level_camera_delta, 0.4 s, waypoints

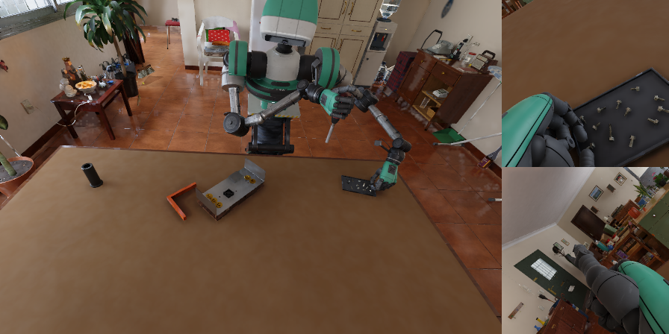R 387 325 697, 94 -7 -32, -33 -10 -94, 0, tips 66 94 79, 22 41 74, 5 35 64, -11 35 65, -29 45 73. L 620 751 728, -24 97 11, 25 -5 97, 2, tips 17 -34 107, 18 -59 108, 6 -43 74, -10 -40 66, -21 -39 59. Base. Camera 1515, 5 68 74, 100 -7 0

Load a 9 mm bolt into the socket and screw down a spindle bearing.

R500500500500500501500t498501500i500500496m500501497r500501498l500500499 L500506500500500500500t500500500i500500500m500500500r500500499l500500500 B500500500
